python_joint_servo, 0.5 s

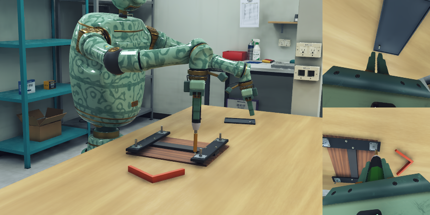R joints 87 42 -64 62 117 -125 40, 610 -380 177, -1 0 -100, 34 -94 0, 30. L joints 74 43 -72 79 86 -90 77, 617 315 56, 26 6 -96, -26 97 0, 8. Torso joints 273. Base. Camera 1163 -1779 502, -43 88 -20, 90 44 2
right.servo_j([1.512, 0.738, -1.116, 1.086, 2.038, -2.174, 0.694])
right.gripper.move(0.030)
left.servo_j([1.285, 0.758, -1.258, 1.385, 1.505, -1.573, 1.343])
left.gripper.move(0.008)
torso.move(0.273)
base.move(0.000, 0.000, 0.000)

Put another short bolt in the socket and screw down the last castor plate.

right.servo_j([1.513, 0.738, -1.116, 1.089, 2.040, -2.175, 0.697])
right.gripper.move(0.000)
left.servo_j([1.274, 0.720, -1.259, 1.285, 1.503, -1.566, 1.394])
left.gripper.move(0.009)
